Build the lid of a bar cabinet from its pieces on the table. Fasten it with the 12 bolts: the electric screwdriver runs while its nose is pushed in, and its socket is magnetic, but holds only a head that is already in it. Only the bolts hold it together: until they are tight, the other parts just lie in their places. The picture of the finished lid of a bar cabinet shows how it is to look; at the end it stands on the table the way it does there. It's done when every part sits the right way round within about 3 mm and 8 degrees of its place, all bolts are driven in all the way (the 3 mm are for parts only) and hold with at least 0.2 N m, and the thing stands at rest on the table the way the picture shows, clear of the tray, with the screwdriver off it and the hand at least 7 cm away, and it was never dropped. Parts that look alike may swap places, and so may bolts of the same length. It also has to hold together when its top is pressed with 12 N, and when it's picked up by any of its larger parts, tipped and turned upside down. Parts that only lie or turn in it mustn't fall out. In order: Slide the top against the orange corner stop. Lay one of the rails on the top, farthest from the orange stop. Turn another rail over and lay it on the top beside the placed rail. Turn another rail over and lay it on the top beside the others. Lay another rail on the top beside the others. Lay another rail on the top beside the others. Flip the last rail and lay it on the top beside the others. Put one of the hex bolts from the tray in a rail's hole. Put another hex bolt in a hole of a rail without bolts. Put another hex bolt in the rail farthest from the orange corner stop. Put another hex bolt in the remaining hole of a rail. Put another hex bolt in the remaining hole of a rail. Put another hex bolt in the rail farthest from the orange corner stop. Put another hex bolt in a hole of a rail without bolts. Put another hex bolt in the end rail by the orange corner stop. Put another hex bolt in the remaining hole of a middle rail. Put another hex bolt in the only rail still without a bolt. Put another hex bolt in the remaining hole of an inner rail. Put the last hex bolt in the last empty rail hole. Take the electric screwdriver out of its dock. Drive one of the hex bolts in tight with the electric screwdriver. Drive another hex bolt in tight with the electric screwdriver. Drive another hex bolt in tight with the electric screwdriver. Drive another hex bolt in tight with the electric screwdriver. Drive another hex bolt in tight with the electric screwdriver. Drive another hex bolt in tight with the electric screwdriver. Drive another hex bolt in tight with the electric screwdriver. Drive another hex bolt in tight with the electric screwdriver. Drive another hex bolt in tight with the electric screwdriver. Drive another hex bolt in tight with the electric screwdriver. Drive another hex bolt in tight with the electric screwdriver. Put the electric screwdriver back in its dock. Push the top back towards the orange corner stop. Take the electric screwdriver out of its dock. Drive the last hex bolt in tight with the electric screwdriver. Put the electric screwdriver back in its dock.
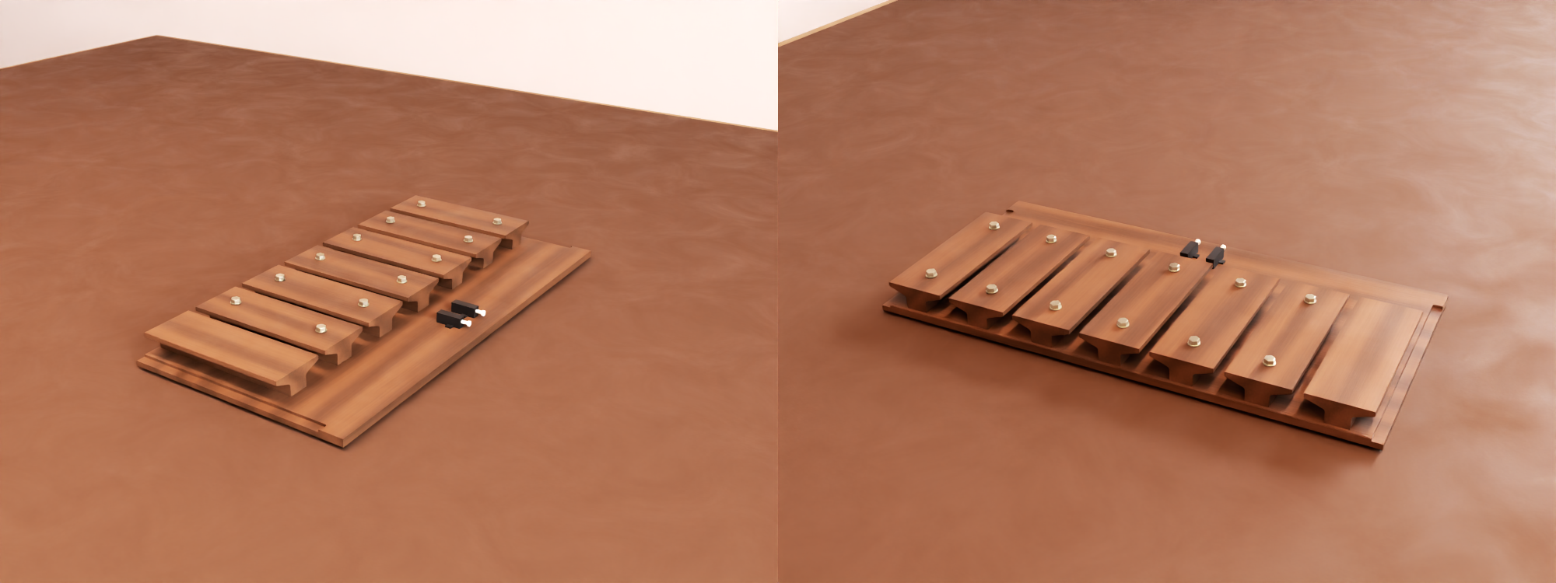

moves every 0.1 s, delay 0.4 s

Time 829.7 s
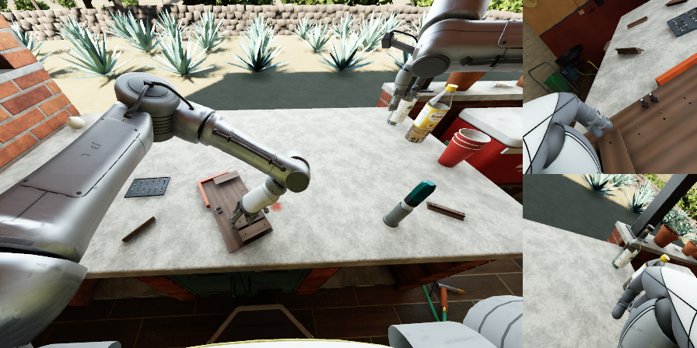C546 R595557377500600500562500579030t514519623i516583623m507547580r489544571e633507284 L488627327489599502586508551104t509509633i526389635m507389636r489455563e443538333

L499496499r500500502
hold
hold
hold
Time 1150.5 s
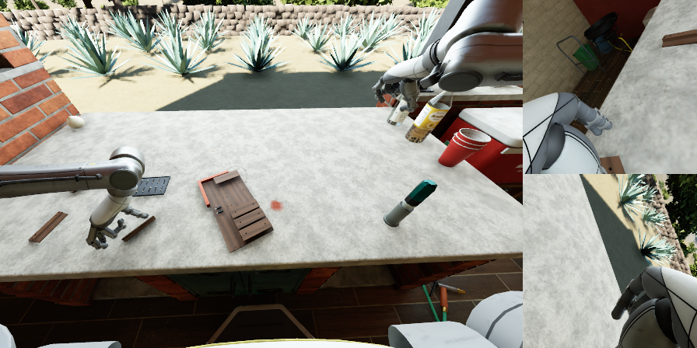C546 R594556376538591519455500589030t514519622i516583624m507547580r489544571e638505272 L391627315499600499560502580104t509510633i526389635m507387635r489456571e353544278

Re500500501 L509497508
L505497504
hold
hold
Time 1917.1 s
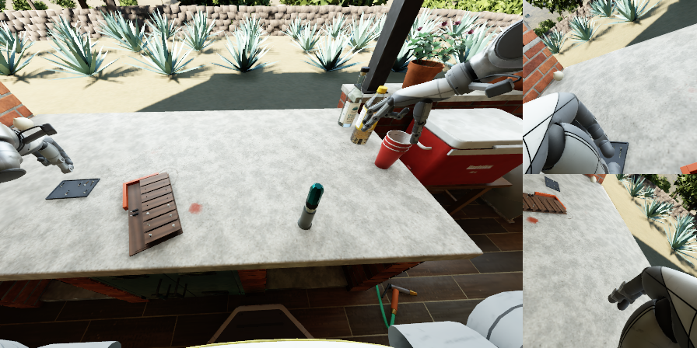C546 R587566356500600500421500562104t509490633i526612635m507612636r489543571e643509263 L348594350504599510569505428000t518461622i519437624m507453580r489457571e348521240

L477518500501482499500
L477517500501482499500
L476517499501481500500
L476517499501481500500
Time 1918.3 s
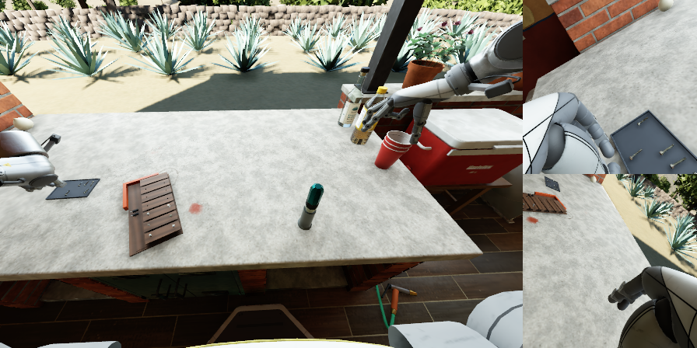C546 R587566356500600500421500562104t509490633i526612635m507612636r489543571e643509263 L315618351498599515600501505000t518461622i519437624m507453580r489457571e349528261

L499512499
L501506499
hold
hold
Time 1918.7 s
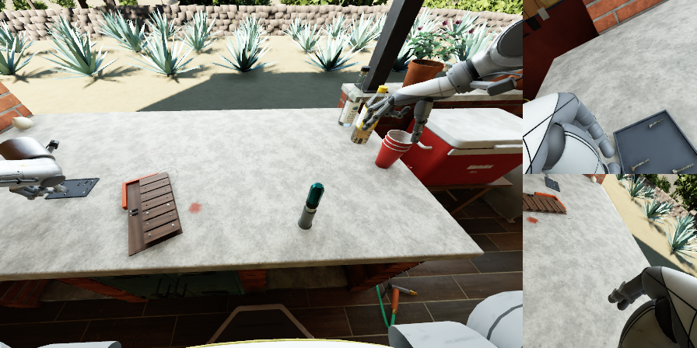C546 R587565356500600500421500562104t509490633i526612635m507612636r489543571e643509263 L308627350497599515597500523000t518461622i519437624m507453580r489457571e351532270

hold
hold
hold
hold
hold
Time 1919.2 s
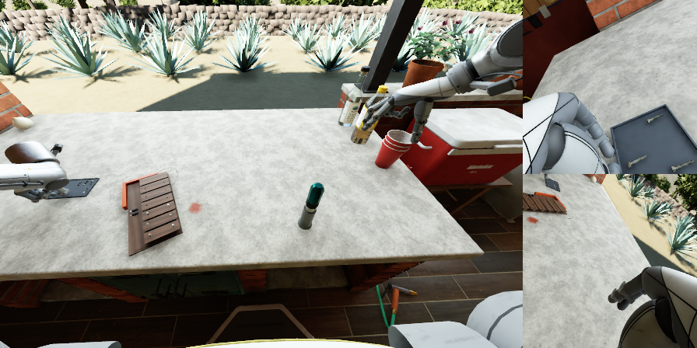C546 R587565356500600500421500561104t509490633i526612635m507612636r489543571e643509263 L308630350496599515597500523000t518461622i519437624m507453580r489457571e351534272

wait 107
L500499502
L499500506501500501500
L499504510
L499507512
L500507508
L500504502
L501502500
L501501499
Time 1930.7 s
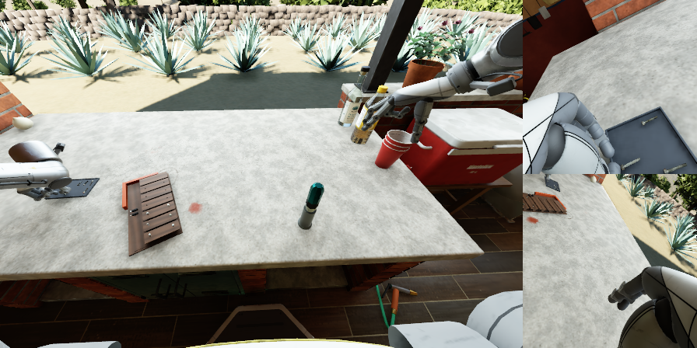C546 R587565356500600500421500562104t509490633i526612635m507612636r489543571e643509263 L307631353496599516597500523000t518461622i519437624m507453580r489457571e352535274

L500501499
L500501499
hold
hold
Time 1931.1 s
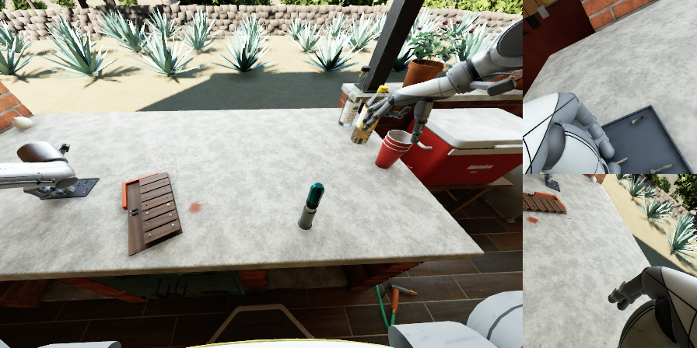C546 R587565356500600500421500562104t509490633i526612635m507612636r489543571e643509263 L307633355496599516597501523000t518461622i519437624m507453580r489457571e353537277

L500499499t500499500i500501500
Lt501496500i501505500
Lt501495500i501505500
Lt501495500i501505500
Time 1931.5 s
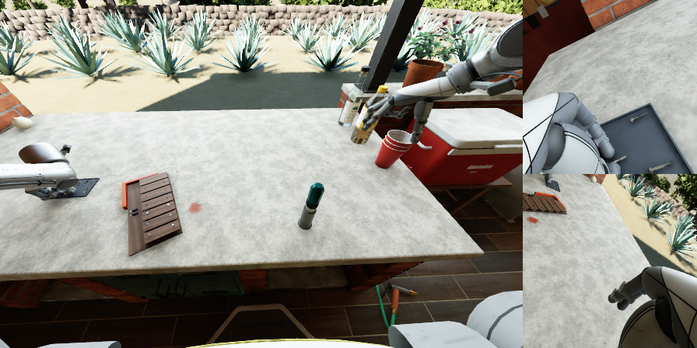C546 R587565356500600500421500562104t509490633i526612635m507612636r489543571e643509263 L307634355496599516597501523000t518461622i519437624m507453580r489457571e353538277

Lt500499500i500501500
Lt500497499i500504498m500500499r500500499
Lt500497499m500500497r500500497
Lm500500496
Lt500497499m500500496r500500497
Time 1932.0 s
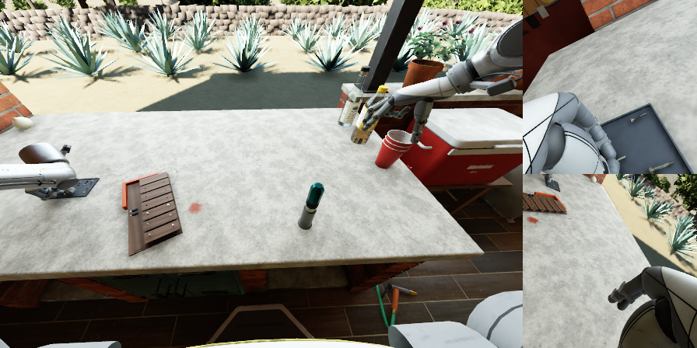C546 R587565356500600500421500562104t509490633i526612635m507612636r489543571e643509263 L307634355496599516597501523000t518457622i520442624m507453580r489457571e353538277

Lm500500497r500499497
Lm500500497
Lm500499498r500499498
hold
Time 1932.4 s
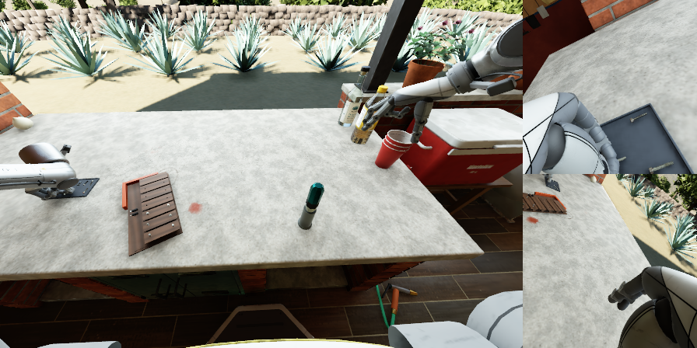C546 R587565356500600500421500562104t509490633i526612635m507612636r489543571e643509263 L307634355496599516597501523000t519456622i520444623m507453577r489457568e353538277

hold
hold
hold
hold
hold
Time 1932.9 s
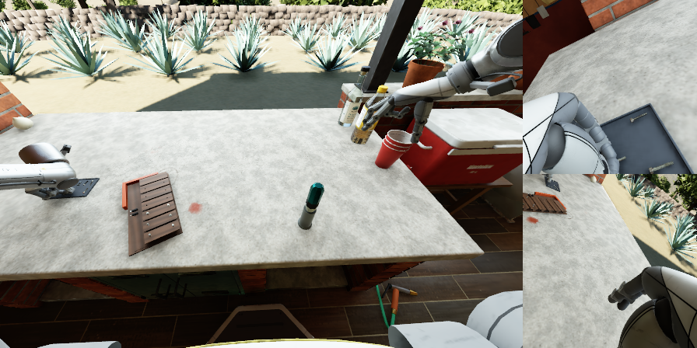C546 R587565356500600500421500562104t509490633i526612635m507612636r489543571e643509263 L307634355496599516597501523000t519456622i520444623m507452573r489455565e353538277

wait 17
Li500502500
hold
Lt500496498
hold
hold
hold
hold
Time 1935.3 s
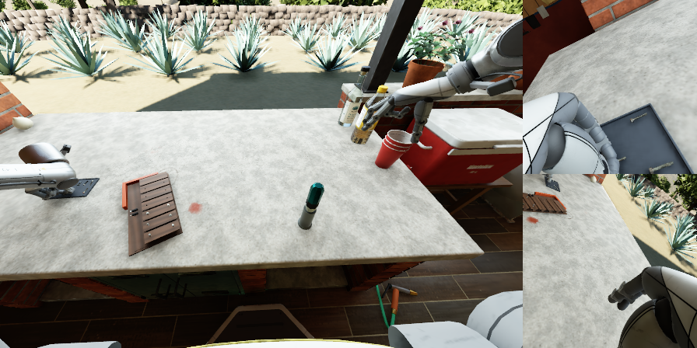C546 R587565356500600500421500562104t509490633i526612635m507612636r489543571e643509263 L307634355496599516597501523000t519456622i520444624m507452573r489455565e353538277

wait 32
L500498499i500501500
L500493499t500497499
L502487499500501501500m500500501r500500501
L505482499499503502500
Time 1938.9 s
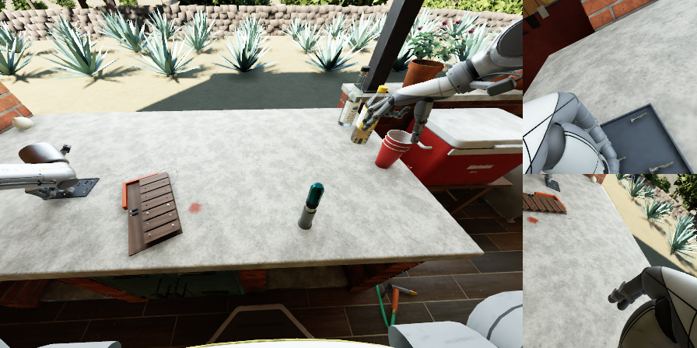C546 R587565356500600500421500562104t509490633i526612635m507612636r489543571e643509263 L307634355496599516597501523000t519456622i520444624m507452573r489455565e353538277

L509481498499507503500m500500502e499487493
L514484497498511504500r500500501
L518488496497515505500
L518491496496516506500r500500501
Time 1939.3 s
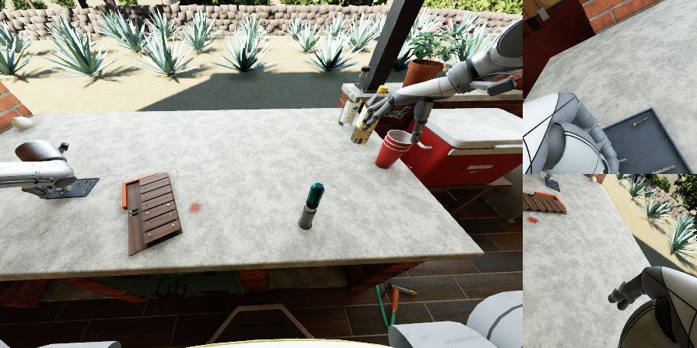C546 R587565356500600500421500562104t509490633i526612635m507612636r489543571e643509263 L307631355495599515598502522000t519455622i519443624m507452573r489455565e353537276

L519493496496516506500
L520493497496516506500t500499500m500501501
L519493497496517507500
L519493496497517507500r500501501
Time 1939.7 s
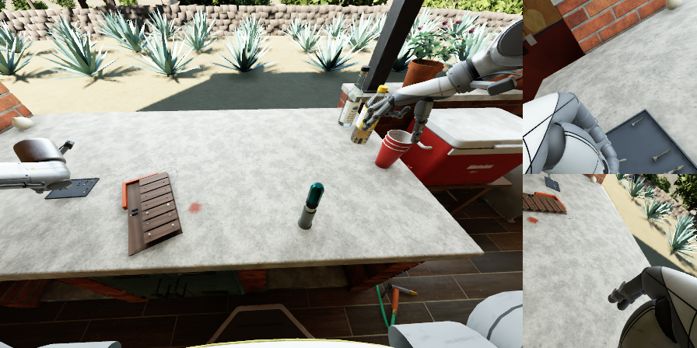C546 R587565356500600500421500561104t509490633i526612635m507612636r489543571e643509263 L313624354490599513599509504000t519455622i519443624m507452575r489455566e351531271

L519494495497517506500
L519495496496516506500
L520495496496516507500
L520495496496516507500e499496494
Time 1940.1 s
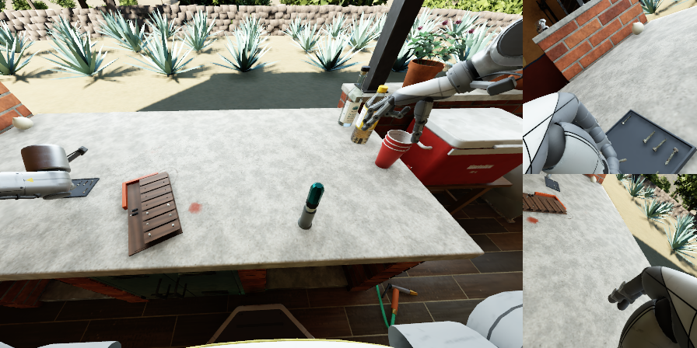C546 R587565356500600500421500561104t509490633i526612635m507612636r489543571e643509263 L322622353482598510596519478000t519455622i519443624m507453576r489455567e350529266

L520496495497517506500
L520497495497517506500
L519497494496516507500
L520496495496516507500
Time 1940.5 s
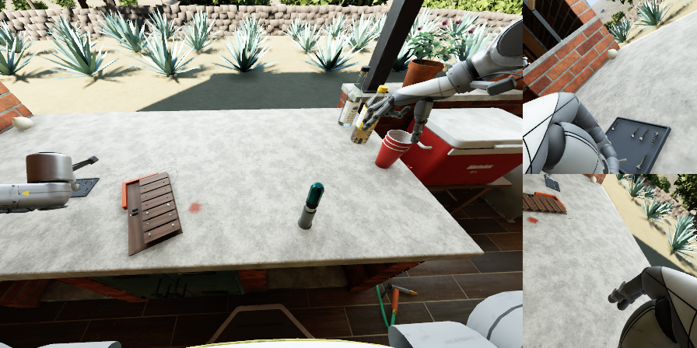C546 R587565356500600500421500561104t509490633i526612635m507612636r489543571e643509263 L330620351474596509585527454000t519455622i519443624m507453576r489456568e349529261

L520496496497516507500
L520497496497516507500
L520498495497516507500
L519498495497516508500
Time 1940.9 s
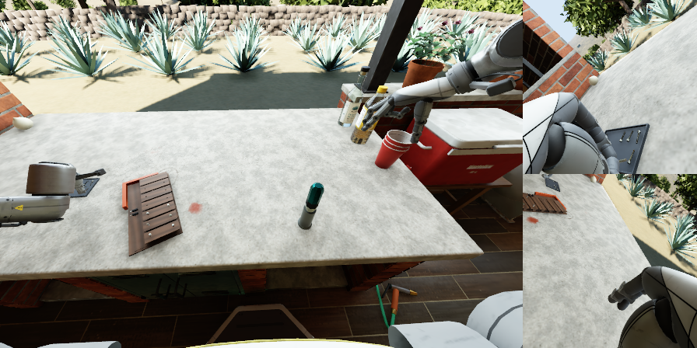C546 R587566356500600500421500561104t509490633i526612635m507612636r489543571e643509263 L339618350466594511567532433000t519455622i519443624m507453576r489456568e348528257

L518498496497516508500
L519498496497516507500
L519498496498516508500i501502498
L519498495498516508500t500498499i501503498
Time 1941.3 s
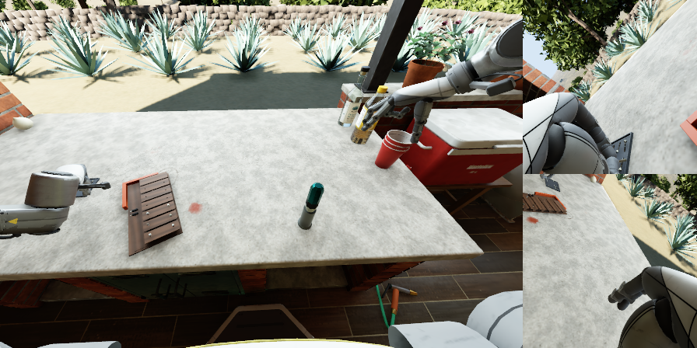C546 R587566356500600500421500562104t509490633i526612635m507612636r489543571e643509263 L347617348459590516544535418000t519455622i519443624m507453576r489456568e347528254

L519499495498516508500t500498499
L519499495498516508500t500498499
L519499495498516508500
L518500495498516508500i500502499
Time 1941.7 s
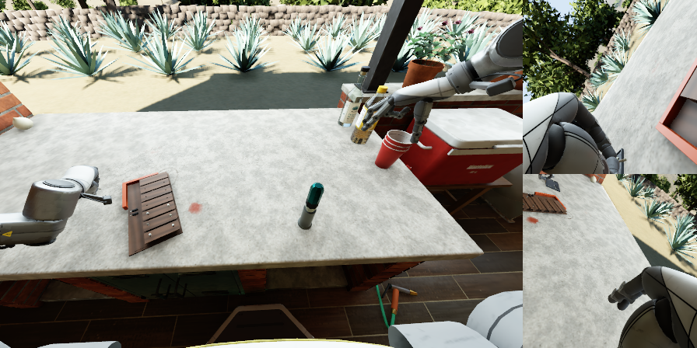C546 R587566356500600500421500561104t509490633i526612635m507612636r489543571e643509263 L354616347453585522522535409000t519455622i520443624m507453576r489456568e347528251

L518501495499516509500
L519500495499516509500
L519500495499516509500
L519501494499516509500
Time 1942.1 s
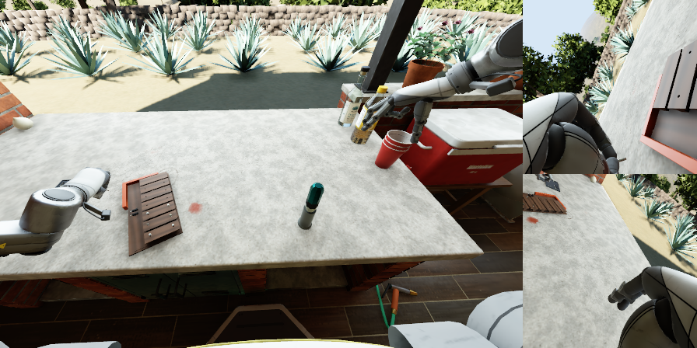C546 R587566356500600500421500561104t509490633i526612635m507612636r489543571e643509263 L364616345448579533491533406000t519456622i520444624m507453576r489456568e347528249

L518501494499516509500
L518501495500515509500
L519501495501515509500
L519502495501516509500
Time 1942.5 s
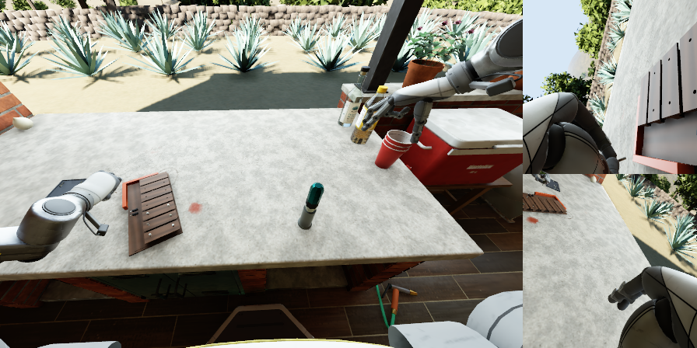C546 R587566356500600500421500562104t509490633i526612635m507612636r489543571e643509263 L372616344446572544464528411000t519456622i520444624m507453576r489456568e346528248

L517502495500516509500
L517502495500515509500
L518502495501515509500
L518503496502516509500
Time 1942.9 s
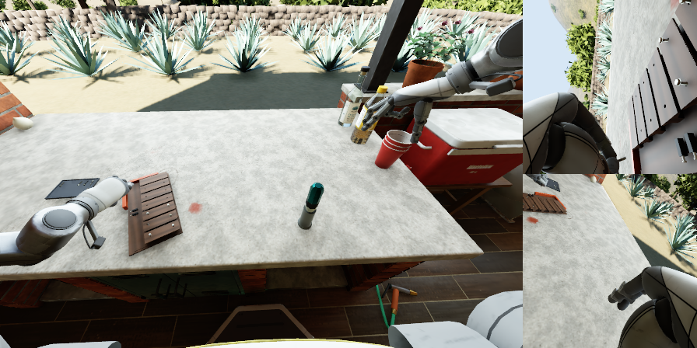C546 R587566356500600500421500562104t509490633i526612635m507612636r489543571e643509263 L380617342448564557441521422000t519456622i520444624m507453576r489456568e346529248

L517504496502516510500
L516504495501515510500
L514506495501513508500
L511510497501510506500
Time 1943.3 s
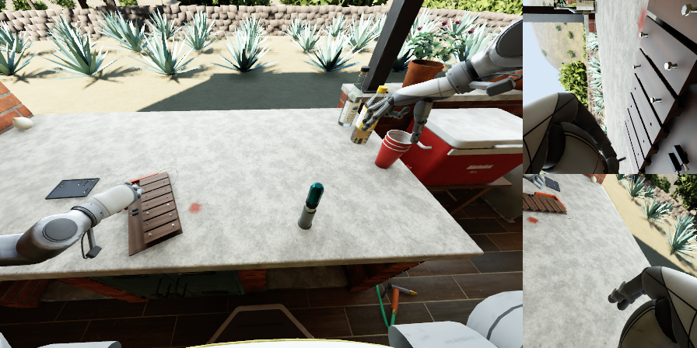C546 R587566356500600500421500562104t509490633i526612635m507612636r489543571e643509263 L388618341454556569422512439000t519456622i520444624m507453576r489456568e346530248

L507513498501506504500
L503511499500503501500i500502500
L501506499
L501502499
